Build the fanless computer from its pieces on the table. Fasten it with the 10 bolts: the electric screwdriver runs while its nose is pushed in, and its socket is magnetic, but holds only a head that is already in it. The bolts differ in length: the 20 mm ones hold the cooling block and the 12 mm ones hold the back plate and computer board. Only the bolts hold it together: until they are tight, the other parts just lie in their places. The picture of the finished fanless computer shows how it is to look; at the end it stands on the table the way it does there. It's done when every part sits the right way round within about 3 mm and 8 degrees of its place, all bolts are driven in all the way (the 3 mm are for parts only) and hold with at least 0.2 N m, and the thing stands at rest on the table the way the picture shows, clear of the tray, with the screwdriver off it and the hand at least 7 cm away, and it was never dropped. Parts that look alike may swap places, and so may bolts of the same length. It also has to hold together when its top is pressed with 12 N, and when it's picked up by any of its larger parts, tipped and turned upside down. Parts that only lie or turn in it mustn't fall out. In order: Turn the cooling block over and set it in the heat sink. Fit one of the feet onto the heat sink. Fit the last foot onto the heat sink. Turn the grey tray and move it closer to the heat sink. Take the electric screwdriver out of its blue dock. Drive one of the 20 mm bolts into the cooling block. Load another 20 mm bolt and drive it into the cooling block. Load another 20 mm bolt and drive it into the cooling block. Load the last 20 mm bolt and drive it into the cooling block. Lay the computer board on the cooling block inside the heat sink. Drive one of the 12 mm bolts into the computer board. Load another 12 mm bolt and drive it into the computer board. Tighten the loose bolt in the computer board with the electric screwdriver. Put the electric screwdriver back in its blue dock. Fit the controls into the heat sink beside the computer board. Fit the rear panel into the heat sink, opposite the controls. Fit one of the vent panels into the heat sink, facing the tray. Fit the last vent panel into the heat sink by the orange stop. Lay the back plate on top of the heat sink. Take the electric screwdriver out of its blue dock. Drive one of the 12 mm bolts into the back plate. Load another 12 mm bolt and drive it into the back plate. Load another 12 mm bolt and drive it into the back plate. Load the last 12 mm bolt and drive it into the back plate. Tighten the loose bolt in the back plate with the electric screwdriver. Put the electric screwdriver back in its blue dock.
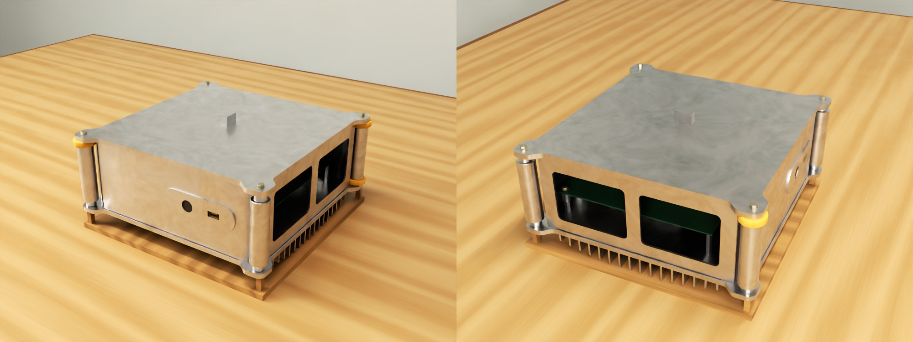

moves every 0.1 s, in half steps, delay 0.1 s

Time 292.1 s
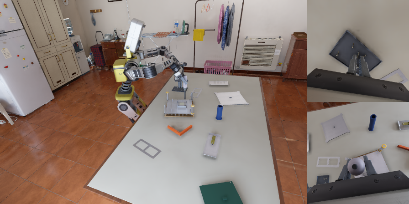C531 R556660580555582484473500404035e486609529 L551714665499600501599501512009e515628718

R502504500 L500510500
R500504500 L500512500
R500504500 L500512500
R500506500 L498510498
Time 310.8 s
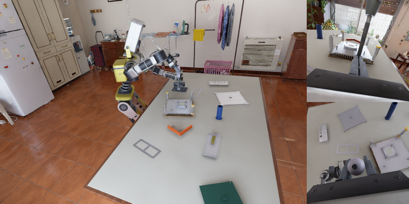C531 R548656626555582485474500404035e505596564 L544698626482506402402500518002e493683717

hold
R500498500
hold
R500496500
R500494500
R500492500 L500502504
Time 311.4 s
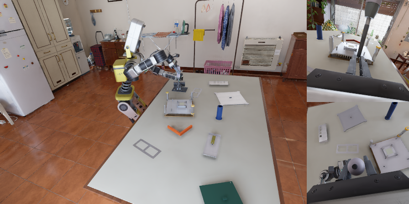C531 R548656626555582485474500404035e505596564 L544697626482505402402500518011e493683717

R500492500 L501502508
R500490500 L501502516
R498490498 L504502524
R497486484500504500500 L504498538504500498500
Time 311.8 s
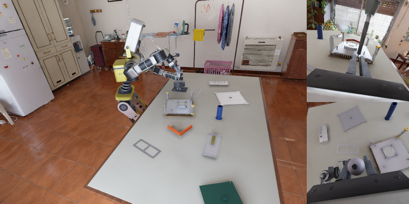C531 R548655626555582485474500404035e505596564 L544698628482505402402500518011e493683718

R495482464500510502500 L503492552508500497500
R490488439500516502500 L494476565521502492500e495462571
R486502417500520502500 L483462572537502485500
R485512405500524502500 L475454577546504480500
